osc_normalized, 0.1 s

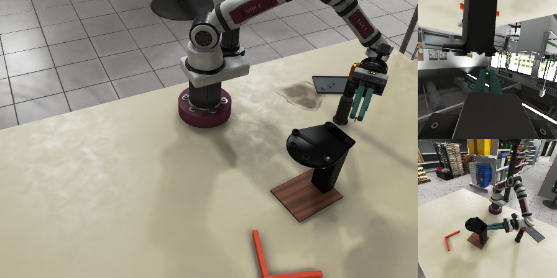R 412 205 238, 62 -76 -18, 77 63 0, 6. Camera 937 -445 871, -65 32 -69, 42 91 2

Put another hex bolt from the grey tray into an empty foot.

[0.050, -0.055, -0.005, 0.000, 0.000, 0.000, 0.86]
